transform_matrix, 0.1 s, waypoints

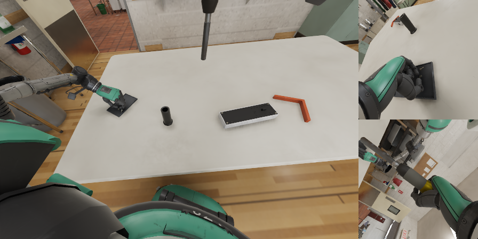R 447 124 512, 56 82 -8, -83 56 -7, 0, tips 35 61 104, 20 35 71, 5 35 71, -9 30 66, -21 29 64. L 430 507 2, 0 -4 -100, -20 98 -4, 2, tips 17 -35 107, 18 -59 108, 6 -43 74, -10 -40 66, -21 -39 60. Base. Head 20 46. Camera 145 28 488, 52 24 -82, 34 -94 -6
right matrix: 0.013 -0.825 0.565 0.447 -0.108 0.561 0.821 0.124 -0.994 -0.072 -0.082 0.512; gripper: 0.000; thumb: 0.035 0.061 0.104; index: 0.020 0.035 0.071; middle: 0.005 0.035 0.071; ring: -0.009 0.030 0.066; little: -0.021 0.029 0.064
left matrix: -0.980 -0.200 0.005 0.430 -0.201 0.979 -0.039 0.507 0.003 -0.039 -0.999 0.002; gripper: 0.002; thumb: 0.017 -0.035 0.107; index: 0.018 -0.059 0.108; middle: 0.006 -0.043 0.074; ring: -0.010 -0.040 0.066; little: -0.021 -0.039 0.060
base: 0.000 0.000 0.000
head: 0.348 0.804

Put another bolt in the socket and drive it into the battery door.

right matrix: 0.006 -0.822 0.570 0.447 -0.112 0.565 0.817 0.124 -0.994 -0.069 -0.088 0.512; thumb: 0.034 0.064 0.103; index: 0.021 0.044 0.056; middle: 0.004 0.044 0.054; ring: -0.011 0.043 0.053; little: -0.022 0.039 0.048
left matrix: -0.981 -0.194 0.007 0.430 -0.195 0.980 -0.042 0.508 0.001 -0.042 -0.999 0.000; gripper: 0.001; thumb: 0.017 -0.035 0.106; middle: 0.006 -0.044 0.074; ring: -0.009 -0.040 0.065
base: 0.000 0.000 -0.001
head: 0.347 0.815
